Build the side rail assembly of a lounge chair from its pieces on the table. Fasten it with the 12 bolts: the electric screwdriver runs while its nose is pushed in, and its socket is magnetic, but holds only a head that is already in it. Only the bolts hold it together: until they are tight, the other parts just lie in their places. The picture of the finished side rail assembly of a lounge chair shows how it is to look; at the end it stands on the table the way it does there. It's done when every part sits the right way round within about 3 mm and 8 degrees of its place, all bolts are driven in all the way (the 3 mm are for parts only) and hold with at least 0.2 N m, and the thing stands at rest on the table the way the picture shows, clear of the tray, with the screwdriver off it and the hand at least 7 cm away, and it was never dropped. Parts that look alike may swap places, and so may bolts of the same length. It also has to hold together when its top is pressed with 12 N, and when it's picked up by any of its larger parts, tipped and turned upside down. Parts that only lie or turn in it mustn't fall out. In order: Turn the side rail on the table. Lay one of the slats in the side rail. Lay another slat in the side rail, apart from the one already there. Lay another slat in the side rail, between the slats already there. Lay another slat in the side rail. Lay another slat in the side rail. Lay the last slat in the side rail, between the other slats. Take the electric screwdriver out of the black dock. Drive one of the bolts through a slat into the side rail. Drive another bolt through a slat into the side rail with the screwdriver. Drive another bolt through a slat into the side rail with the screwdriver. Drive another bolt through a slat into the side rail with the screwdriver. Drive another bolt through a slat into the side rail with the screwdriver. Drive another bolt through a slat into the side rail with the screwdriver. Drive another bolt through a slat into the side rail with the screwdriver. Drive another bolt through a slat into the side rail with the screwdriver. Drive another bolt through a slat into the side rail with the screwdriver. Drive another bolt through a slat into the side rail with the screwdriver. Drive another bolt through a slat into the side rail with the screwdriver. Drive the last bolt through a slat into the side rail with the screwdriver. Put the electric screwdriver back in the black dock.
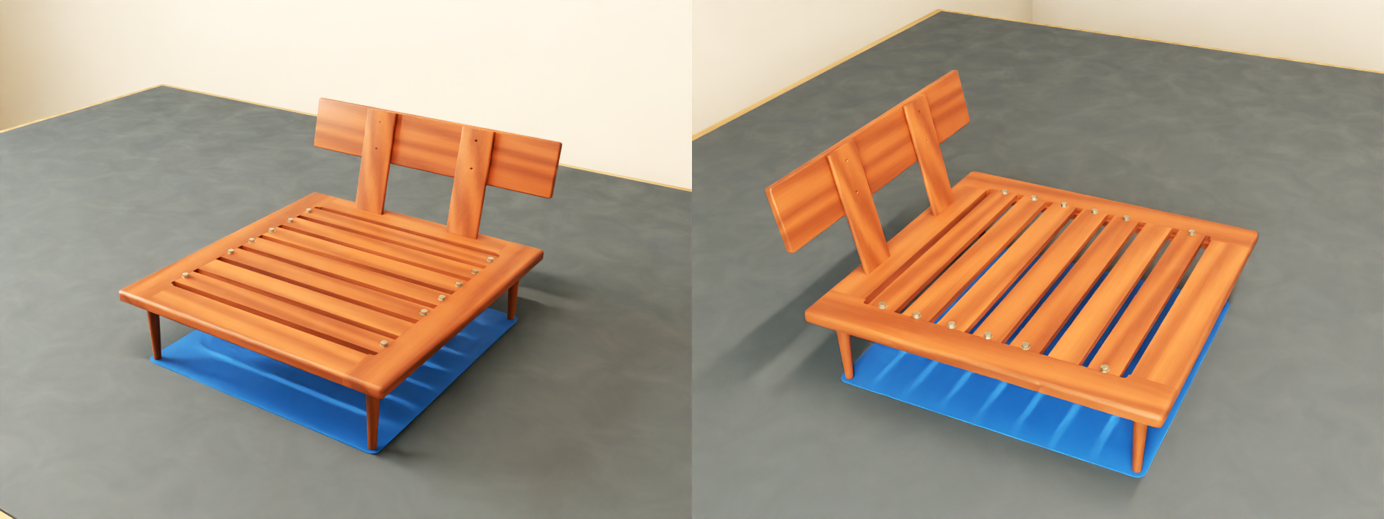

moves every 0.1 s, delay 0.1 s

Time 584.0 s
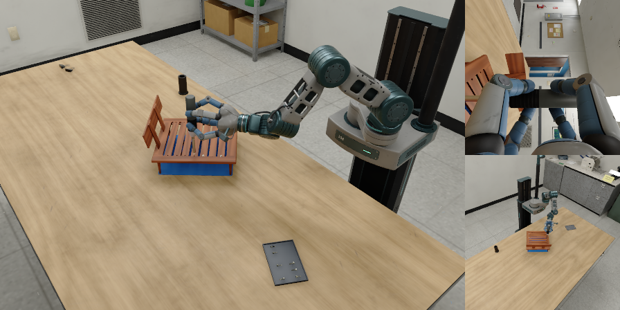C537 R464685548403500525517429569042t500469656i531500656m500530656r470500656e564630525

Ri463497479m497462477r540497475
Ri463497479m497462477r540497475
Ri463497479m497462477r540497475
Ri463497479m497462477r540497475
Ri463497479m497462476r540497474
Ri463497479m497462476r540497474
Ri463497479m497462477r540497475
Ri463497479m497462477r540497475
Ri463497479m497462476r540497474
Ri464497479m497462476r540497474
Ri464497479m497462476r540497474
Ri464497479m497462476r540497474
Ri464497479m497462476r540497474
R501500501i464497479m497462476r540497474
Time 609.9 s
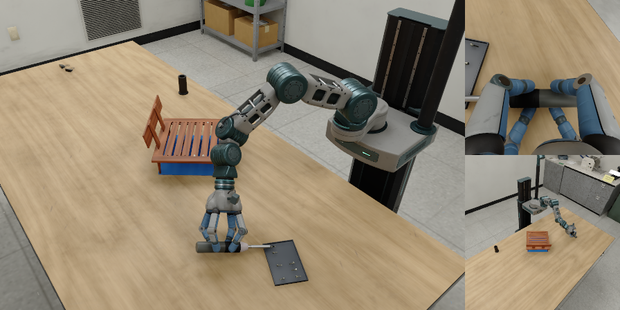C537 R489734452496572431410527534042t500469657i532500656m500530656r470500656e536643525

Rt499526488i469491483m492469483r540491474
Rt499526488i469491483m492469483r540491474
Rt499526488i469491483m492469483r540491474
Rt499526488i469490483m492469483r540491474
Rt499526488i469490483m492469483r540491474
Rt499526488i469490483m492469483r540491474
Rt499526488i469490483m492469483r540491474
Rt499526488i469490483m492469483r540491474
Rt499526488i469490483m492469483r540491474
Rt499526487i469490483m492469483r540491474
Rt499526487i469490483m492469483r540491474
Rt499526487i469490483m492469483r540491474
Rt499526488i469490483m492469483r540491474
Rt499526488i469490483m492469483r540491474
Rt499526488i469490483m492469483r540491474
Rt499526487i469490483m492469483r540491474
Rt499526487i469490483m492470483r540491474
Rt499526488i469490483m492470484r540491474
Rt499526488i469490483m492470484r540491474
Rt499526488i469490483m492470484r540491474
Rt499526488i469490483m492470484r540491474
Rt499526488i469490483m492470484r540491474
Rt499526488i469490483m492470484r540491474
Rt499526488i469490483m492470484r540491474
R500499500t499526488i469490483m492470484r540491474
Rt499526488i469490483m492470484r540491474
R501499501t499526488i469490483m492470484r540491474
R502499501t499526488i469490483m492470484r540491474
R502499500t499526488i469490483m492470484r540491474
R502499500t499526488i469490483m492470484r540491474
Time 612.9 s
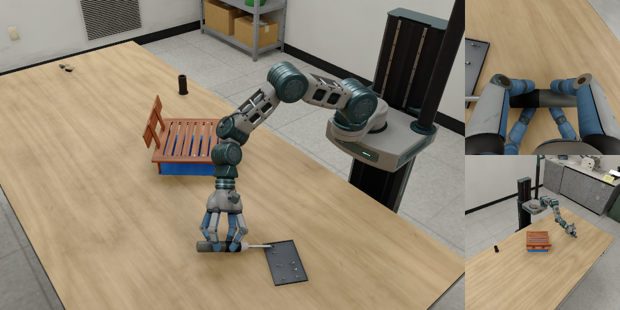C537 R490734452495572431410527534042t500469657i532500656m500530656r470500656e536642525

R502500500t499526488i469490483m492470484r540491474
R503500501t499526488i469490483m492470484r540491474
R504499501t499526488i469490483m492470484r540491474
R504499501t499526488i469490483m492470484r540491474
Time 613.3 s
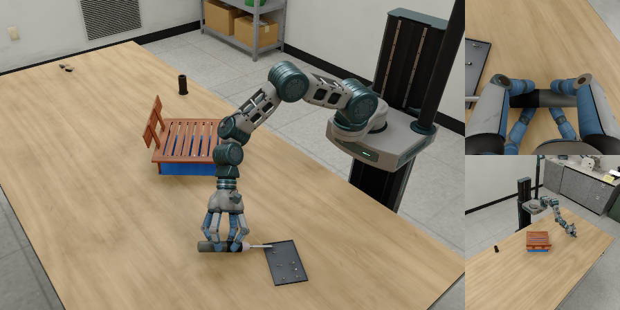C537 R490734452495572431410527534042t500469657i532500656m500530656r470500656e537642525

R505499501t499526488i469490483m492470484r540491474
R506500502t499526488i469490483m492470484r540491474
R507500502t499526488i469490483m492470484r540491474
R508500503t499526488i469490483m492470484r540491474
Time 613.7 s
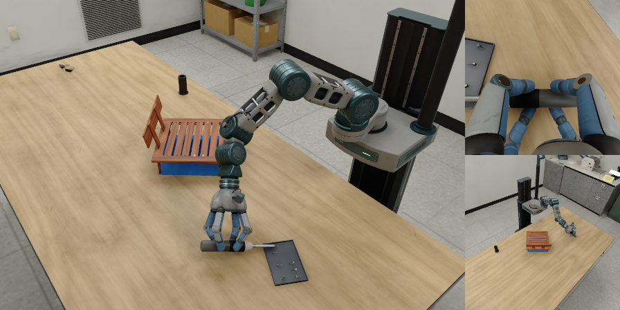C537 R492734453495572431410527534042t500469657i532500656m500530656r470500656e538640525

R508500503t499526488i469490483m492470484r540491474
R507500502t499526488i469490483m492470484r540491474
R507500501t499526487i469490483m492470484r540491474
R509500502t499526487i469490483m492470484r540491474
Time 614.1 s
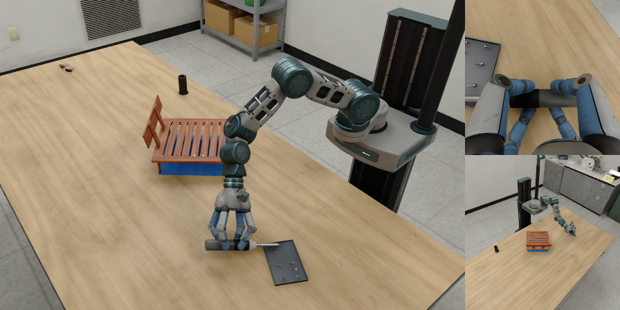C537 R496734454495572431410527534042t500469657i532500656m500530656r470500656e540638525

R509500502t499526488i469490483m492470484r540491474
R509500501t499526488i469490483m492470484r540491474
R508499501t499526488i469490483m492470484r540491474e507498498
R509499502t499526487i469490483m492470484r540491474
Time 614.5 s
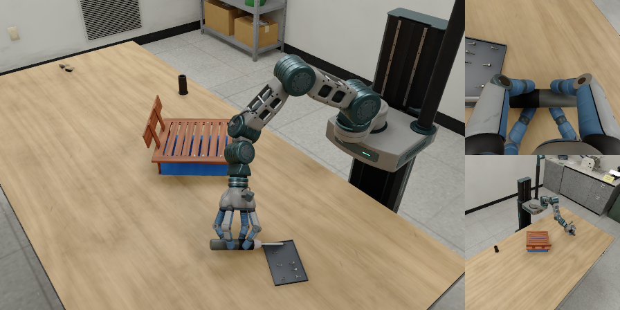C537 R500734454496572431410527534042t500469657i532500656m500530656r470500656e542636525

R508499502t499526487i469490483m492470484r540491474
R507499502t499526487i469489483m492470484r540491474
R505499502t499526487i469489483m491470484r540491474
R504499502t499526487i469489483m491470484r540491474
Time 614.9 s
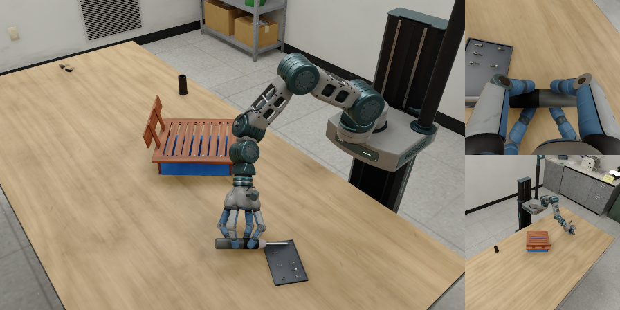C537 R503734455495572431410527534042t500469657i532500656m500530656r470500656e544635525

Rt499526487i469489483m491471484r540490474
Rt499526487i469489483m491471484r540490474
Rt499526487i470489483m491471484r540490474
R500500500t499526487i470489483m491471484r540490474
R501500500502501501500t499526488i470489484m491471485r540490475
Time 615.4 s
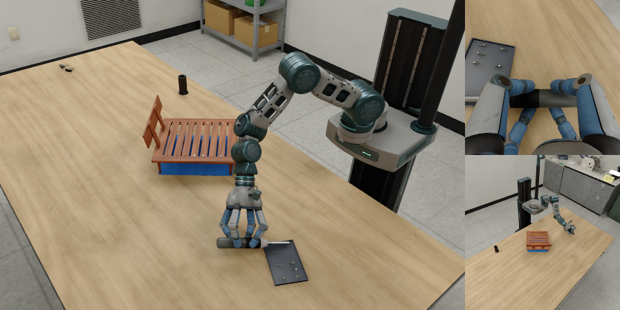C537 R504734456495572431410527534042t500469657i531500656m500530656r470500656e544635525

R501499500505502502500t499526488i470489484m491471485r540490475
R501499499500500501500t499526488i470489484m491471485r540490475
R500500500491497499500t499526487i470489483m491471484r540490474
Rt499526487i470489483m491471484r540490474
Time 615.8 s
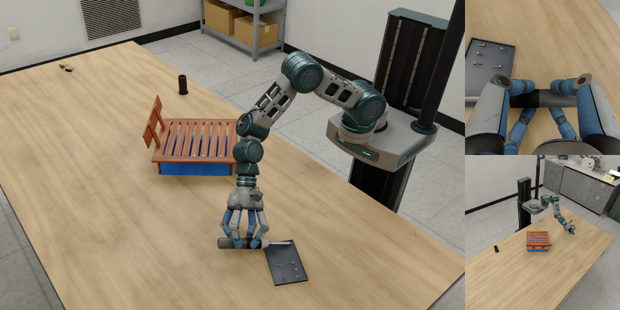C537 R504734455496571430410528533042t500469657i531500656m500530656r470500656e543635525

R499499502499500500500t499526488i470489484m491471485r540490475
R502497498t499526488i470489484m491471485r540490475
R501497498501500501500t499526488i470489484m491471485r540490475
R498496500t499526488i470489484m491471485r540490475
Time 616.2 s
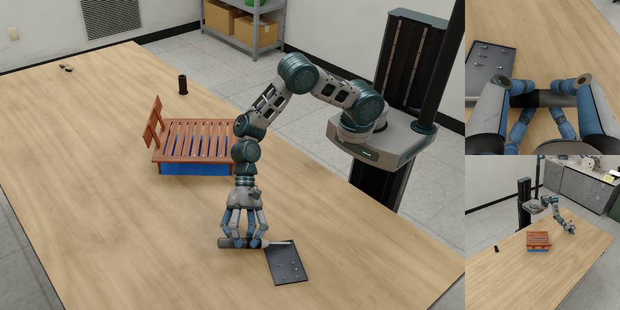C537 R504734455496571429410528533042t500469657i531500656m500530656r470500656e543635526

R499494500500500501500t499526488i470489484m491471485r540490474
R500493500t499526488i470489484m491471485r540490474
R499493501t499526488i470489484m491471485r540490474
R499495501t499526488i470489484m491471485r540490474
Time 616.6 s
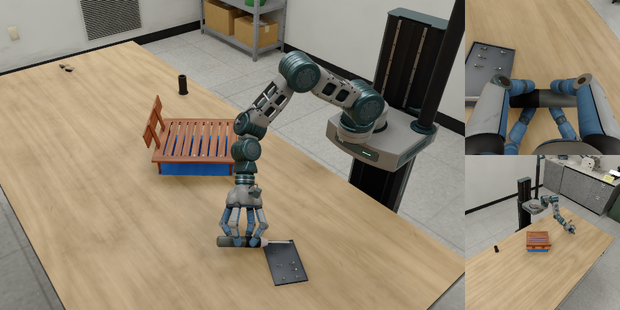C537 R503731455496571430410527533042t500469657i531500656m500530656r470500656e544634526

Rt499526488i470489484m491471485r540490474
Rt499526488i470489484m491471485r540490474
Rt499526488i470489484m491471485r540490474
Rt499526488i470489484m491471485r540490474
Rt499526488i470489484m491471485r540490474
Rt499526488i470489484m491471485r540490474
Rt499526488i470489484m491471485r540490474
Rt499526488i470489484m491471485r540490474
Rt499526488i470489484m491471485r540490474
Rt499526488i470489484m491471485r540490474
Rt499526488i470489484m491471485r540490474
Rt499526488i470489484m491471485r540490474
Rt499526488i470489484m491471485r540490474
Rt499526488i470489484m491471485r540490474
Rt499526488i470489484m491471485r540490474
Rt499526488i470489484m491471485r540490474
Rt499526488i470489484m491471485r540490474
Rt499526488i470489484m491471485r540490474
Rt499526488i470489484m491471485r540490474
Rt499526488i470489484m491471485r540490474
Rt499526487i470489484m491471485r540490474
Rt499526487i470489484m491472485r540490474
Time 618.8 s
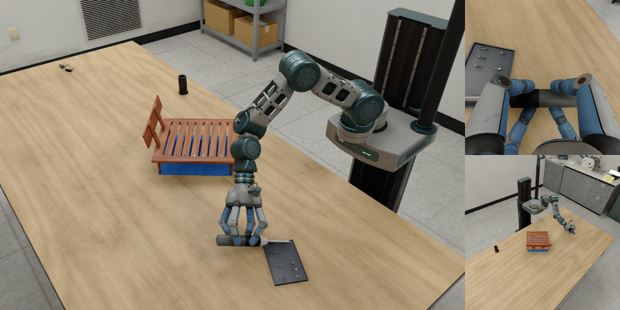C537 R503731455496571430410527533042t500469657i532500656m500530656r470500656e544633526

Rt499526488i471489484m491472485r540490474
Rt499526488i471489484m491472485r540490474
Rt499526487i471489484m491472485r540490474
Rt499526487i471489484m491472485r540490474
Rt499526487i471489484m491472485r540490474
Rt499526487i471489484m491472485r540490474
Rt499526487i471488484m491472485r540490474
R500498501t499526487i471488484m490472485r540490474
R501491502t499526487i471488484m490472485r540490474
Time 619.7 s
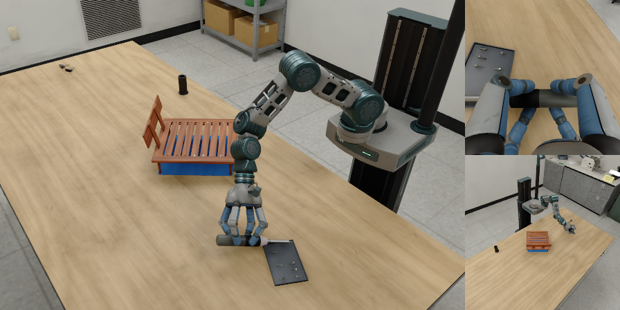C537 R503731455496571430410527533042t500469657i532500656m500530656r470500656e544633526

R501482505501501500500t499526488i471488485m490472485r540490474
R498476515502504503500t499526488i471488485m490472485r540490474
R494475527504507507500t499526488i471488485m490472485r540490474
R490475539506510509500t499526487i471488484m490472485r540490474
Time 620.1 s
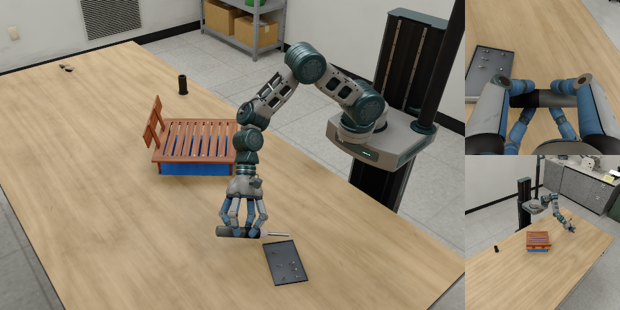C537 R502723461488572432410522539042t500469657i532500656m500530656r470500656e551625529

R490475545507512510500t499526487i471488484m490472485r540490474
R490476550508513511500t499526488i471488485m490472486r540490474
R491477551508513512500t499526488i471488485m490472485r540490474
R490477550508513512500t499526488i471488485m490472485r540490474
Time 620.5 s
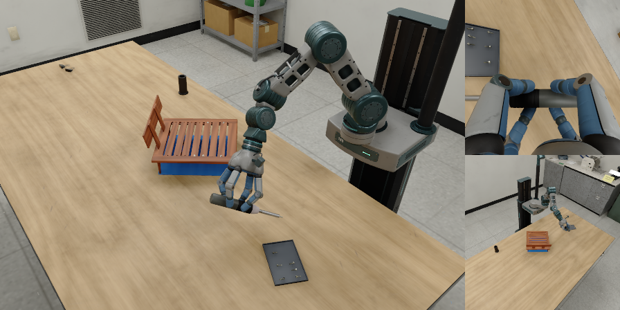C537 R498714479468575442416506554042t500469657i532500656m500530656r470500656e562615534

R489477547508513512500t499526487i471488485m490472485r540490474
R488476547508513511500t499526487i471488485m490472485r540490474
R487476548508513512500t499526487i471488485m490472485r540490474
R486476548508513512500t499526488i471488485m490472485r540490474
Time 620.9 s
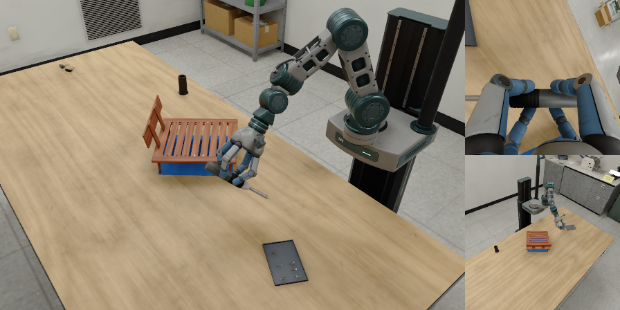C537 R492703502443572460430483569042t500469657i532500656m500530656r470500656e579607538

R486477548508514512500t499526487i471488485m490472485r540490474
R486476549508514512500t499526487i471488485m490472485r540490474
R487476550508513512500t499526487i471488485m490472485r540490474
R487476550508513511500t499526487i471488485m490472485r540490474
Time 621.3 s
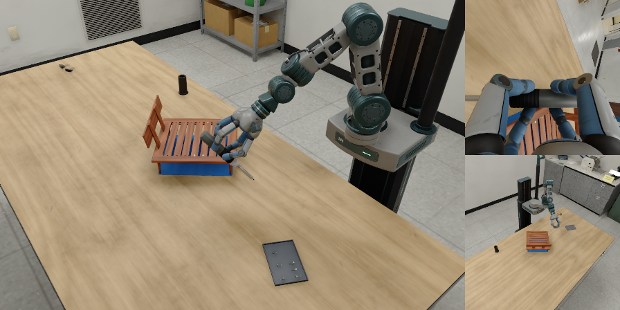C537 R487695520428565478446466577042t500469657i532500656m500530656r470500656e587605539

R487476550508514512500t499526487i471488485m490472485r540490474
R487478549507514512500t499526487i471488485m490472485r540490474
R488481548507513512500t499526487i471488485m490472485r540490474
R487483550508514512500t499526487i471488485m490472485r540490474
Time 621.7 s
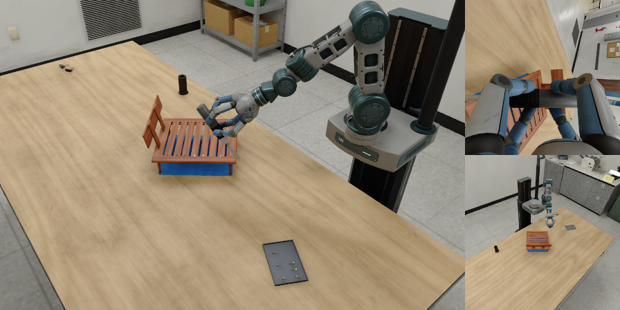C537 R480684544414551502471449581042t500469657i531500656m500530656r470500656e591604540

R486486552508514513500t499526487i471488485m490472485r540490474
R487489553508514513500t499526487i471488485m490472485r540490474e481508503
R487492555508514513500t499526487i471488485m490472485r540490474
R485494555509514513500t499526487i472488485m490472485r540490474
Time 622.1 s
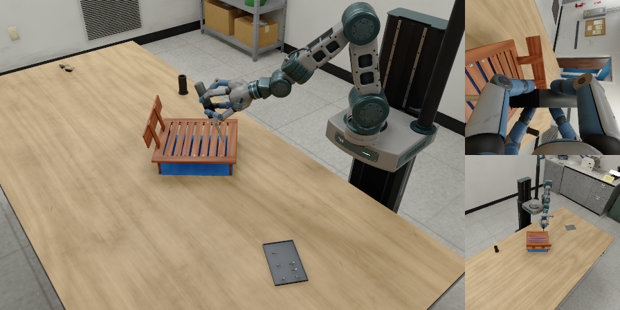C537 R475680564409536522494438578042t500469657i531500656m500530656r470500656e586605541

R483495556509515513500t499526487i472488485m490472485r540490474
R483497553508514513500t499526487i472488485m490472485r540490474
R485498548508514513500t499526487i472488485m490472485r540490474
R486502544507513511500t499526487i472488485m490472485r540490474
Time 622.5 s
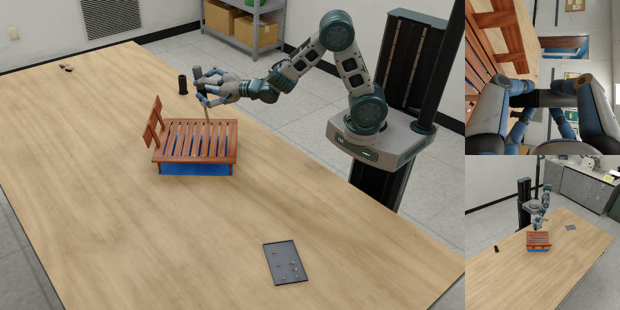C537 R468677590412512546525430567042t500469657i532500656m500530656r470500656e567614545

R486506537506510510500t499526487i472488485m490472485r540490474
R492513527504507507500t499526487i472488485m490472485r540490474
R497518516502505504500t499526487i472488485m490472485r540490474
R500517506t499526487i472488485m490472485r540490474
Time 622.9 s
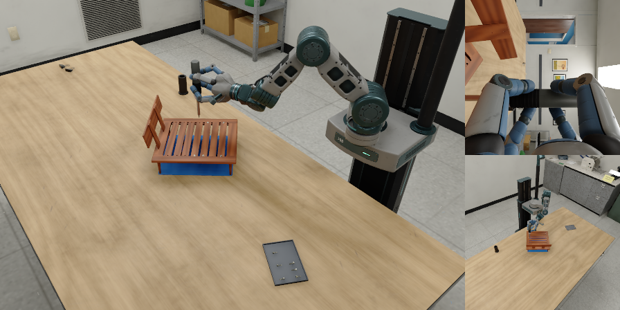C537 R465681602417501555538429559042t500469657i532500656m500530656r470500656e556624547

R501513501t499526487i472488485m490472485r540490474
Rt499526487i472488485m490472485r540490474
R501502499t499526487i472488485m490472485r540490474
Rt499526487i472488485m490472485r540490474
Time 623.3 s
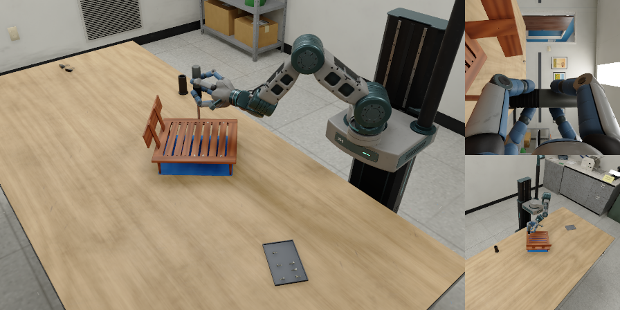C537 R465685602417500556540429558042t500469657i532500656m500530656r470500656e553630546

Rt499526487i472488485m490472485r540490474
Rt499526488i472488486m490472486r540490474
Rt499526488i472488486m490472486r540490474
Rt499526488i472488486m490472486r540490474
Rt499526487i472488485m490472485r540490474
Rt499526487i472488485m490472485r540490474
Rt499526488i472488486m490472486r540490474
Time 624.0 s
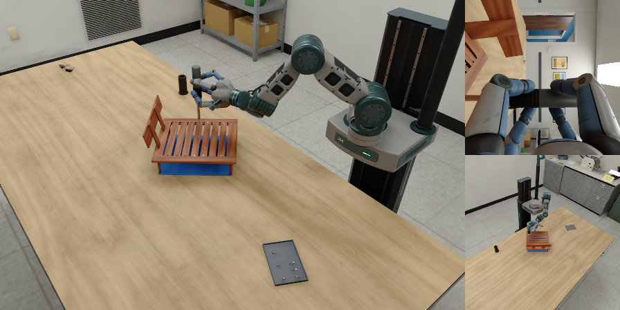C537 R465685602417500556540429559042t500469657i532500656m500530656r470500656e553630546

Rt499526488i472488486m490472486r540490474
Rt499526488i472488486m490472486r540490474
Rt499526487i472488486m490472485r540490474
Rt499526487i472488486m490472485r540490474
Rt499526487i472488486m490472485r540490474
Rt499526488i472488486m490472486r540490474
Rt499526487i472488486m490472485r540490474
Rt499526487i472488486m490472485r540490474
Rt499526487i472488486m490472485r540490474
Rt499526487i472488486m490472485r540490474
Rt499526487i472488486m490472485r540490474
Rt499526487i472488486m490472485r540490474
Rt499526487i472488486m489472485r540490474
Rt499526487i472488486m489472485r540490474
Rt499526487i472488486m489472485r540490474
Rt499526487i472488486m489472485r540490474
Rt499526487i472488486m489472485r540490474
Rt499526487i472488486m489472485r540490474
Rt499526487i473488486m489472485r540490474
Rt499526487i473488486m489472485r540490474
Rt499526487i473488486m489472485r540490474
Rt499526487i473488486m489472485r540490474
Rt499526487i473488486m489472485r540490474
R501500500t499526487i473488486m489472485r540490474
R501501500t499526487i473488486m489472485r540490474
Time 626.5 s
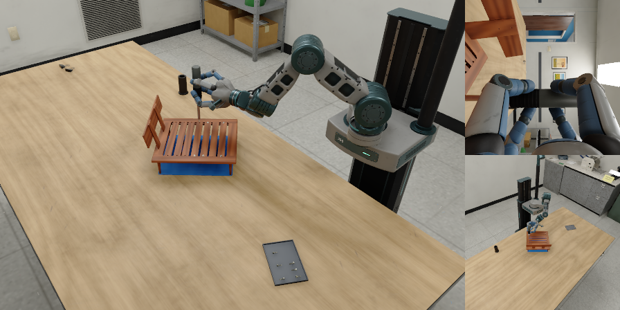C537 R465685602417500556540429559042t500469657i532500656m500530656r470500656e553630546

R502501500t499526487i473488486m489472485r540490474
R501501500t499526487i473488486m489472485r540490474
R501501500t499526487i473488486m489472485r540490474
Rt499526487i473488486m489472485r540490474
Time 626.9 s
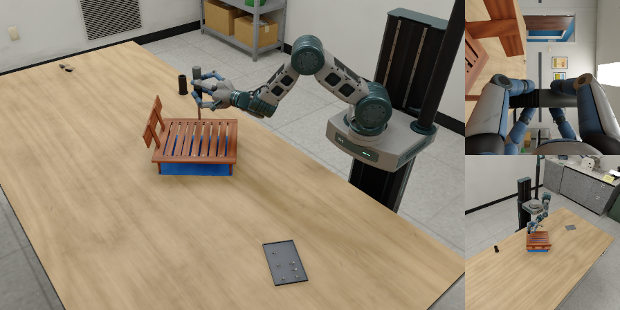C537 R465686602417500556540429559042t500469657i532500656m500530656r470500656e553631546

Rt499526487i473488486m489472485r540490474
R500500500t499526487i473488486m489472485r540490474
R500501500t499526487i473488486m489472485r540490474
R500501501t499526487i473488486m489472485r540490474
R500501501t499526487i473488486m489472485r540490474
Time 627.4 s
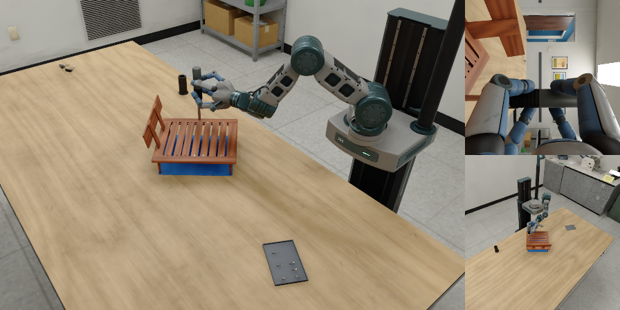C537 R465687602417500556540429559042t500469657i532500656m500530656r470500656e552631546

R500501500t499526488i473488487m489472486r540490474
R501501499t499526488i473488487m489472486r540490474
R502501500t499526487i473488486m489472485r540490474
R501501500t498526487i473488486m489472485r540490474
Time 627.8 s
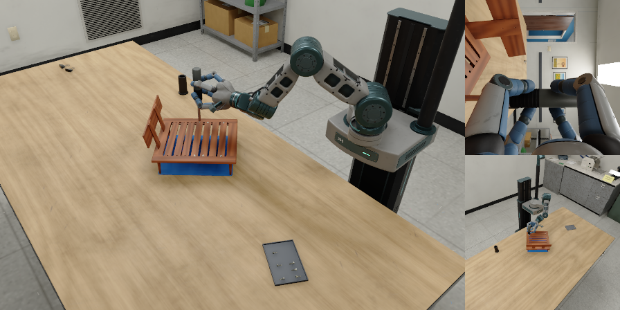C537 R465687602417500556540429559042t500469657i532500656m500530656r470500656e552632546

R500501500t498526487i473488486m489472485r540490473
R501501499t498526488i473488487m489472486r540490474
R503501499t498526488i473488487m489472486r540490474
R501501500t498526487i473488487m489472485r540490474
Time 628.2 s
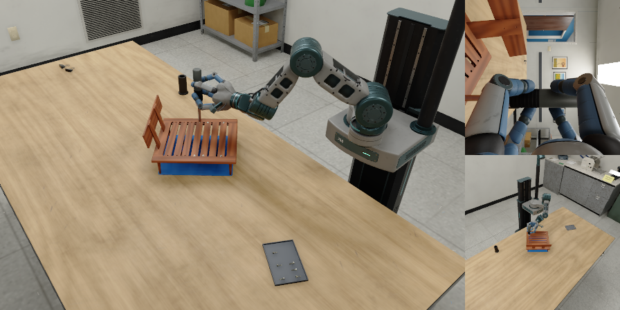C537 R466688602417500556540429558042t500469657i532500656m500530656r470500656e552632546

R498500501501500500500t498527487i473488487m489472485r540490474
R499500500t498526487i473488487m489472485r540490474
R501499498t498526487i473488487m489472485r540490474
R502500500t498526487i473488486m489472485r540490474
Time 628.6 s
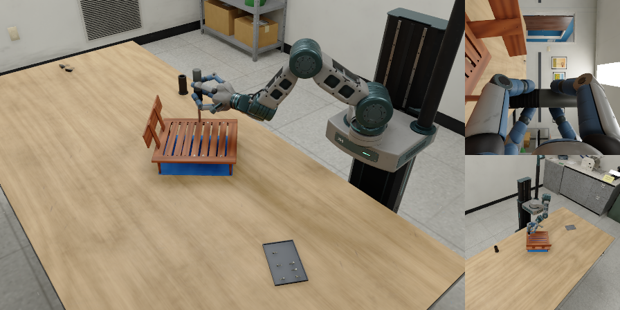C537 R465688602417500556540429558042t500469657i532500656m500530656r470500656e552633546

R501500503t498526488i473488487m489472486r540490474
R500500502t498527488i473488487m489472486r540490474
R499500500t498527487i473488487m489472485r540490474
R499501499t498527487i473488487m489472485r540490474
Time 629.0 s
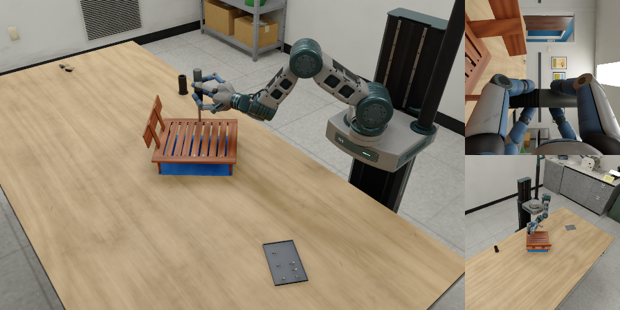C537 R466688602417500556540429558042t500469657i532500656m500530656r470500656e552633546

R500501500t498527487i473488487m489472486r540490474
R500499500t498527487i473488487m489472486r540490474
R500499501t498527487i473488487m489472486r540490474
Rt498527487i473488487m489472486r540490474
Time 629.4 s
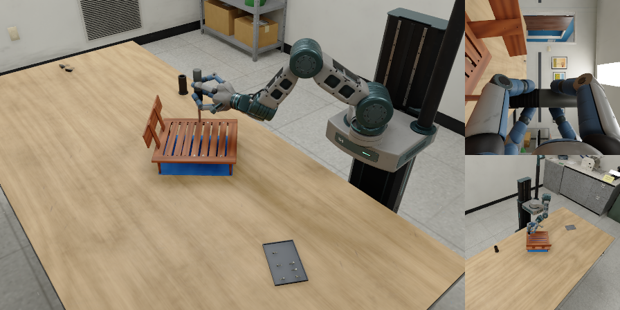C537 R465688602417500556540429558042t500469657i532500656m500530656r470500656e552633546

Rt498527487i473488487m489472486r540490474
Rt498527487i473488487m489472486r540490474
Rt498527487i473488487m489472486r540490474
Rt498527487i473488487m489472486r540490474
Rt498527487i473488487m489472486r540490474
Rt498527487i473488487m489472486r540490474
Rt498527487i473488487m489472486r540490474
Rt498527487i473488487m489472486r540490474
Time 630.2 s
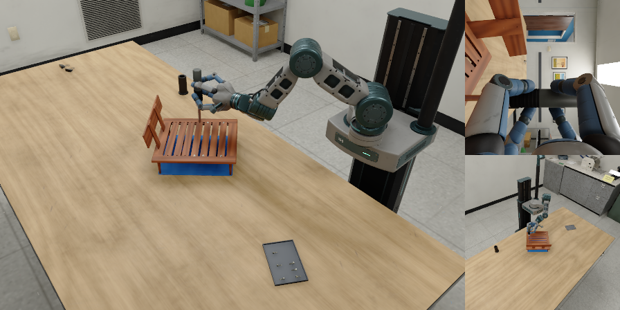C537 R465688602417500556540429558042t500469657i532500656m500530656r470500656e552633546

Rt498527487i473488487m489472486r540490474
R501500500t498527487i473488487m489472486r540490474
Rt498527487i473488487m489472486r540490474
Rt498527487i473488487m489472485r540490474
Rt498527487i473488487m489472485r540490474
Rt498527487i473488487m489472486r540490474
Rt498527487i473488487m489472486r540490474
Rt498527487i474488487m489472486r540490474
Rt498527487i474488487m489472485r540490474
Rt498527487i474488487m489472485r540490474
Rt498527487i474488487m489472486r540490474
Rt498527487i474488487m489472486r540490474
Rt498527487i474488487m489472486r540490474
Rt498527487i474488487m489472486r540490474
Rt498527487i474488487m489472486r540490474
Rt498527487i474488487m489472486r540490474
Rt498527487i474488487m489472486r540490474
Rt498527487i474488487m489472486r540490474
Rt498527487i474488487m489472486r540490474
Rt498527487i474488487m489472486r540490474
Rt498527487i474488487m489472486r540490474
Rt498527487i474488487m489472486r540490474
R500502501t498527487i474488487m488472486r540490474
R500503501t498527487i474488487m488472486r540490474
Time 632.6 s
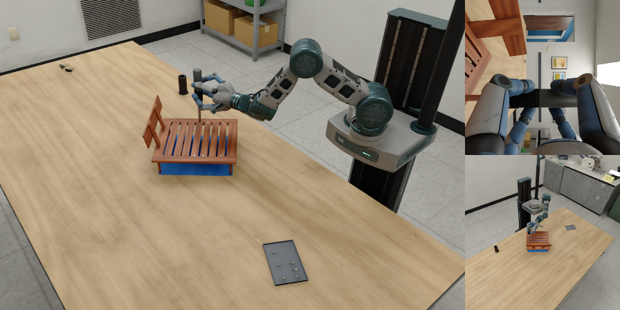C537 R466688602417500556540429558042t500469657i532500656m500530656r470500656e552633546

R501504501t498527487i474488487m488472485r540490474
Rt498527487i474488487m488472485r540490474
R500503500t498527487i474488487m488472485r540490474
R500504500t498527487i474488487m488472486r540490474
